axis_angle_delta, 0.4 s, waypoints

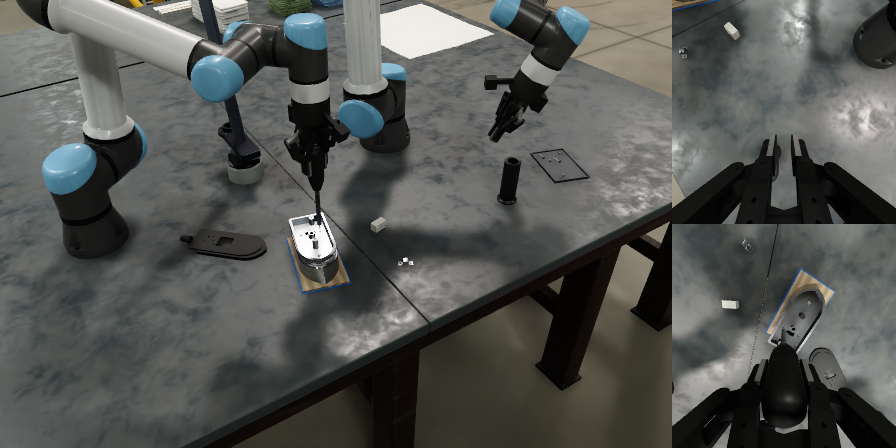R 383 32 232, -1 -2 -100, 26 -97 1, 35. L 437 490 185, -25 -35 -90, -84 53 3, 16. Camera 1306 -400 865, -70 36 -62, 49 87 -5

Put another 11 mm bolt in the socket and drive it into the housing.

right position: 0.0 0.0 0.1; gripper: 0.0
left position: -1.4 13.6 0.0; rotation: 0.85 -0.53 0.02 25.5
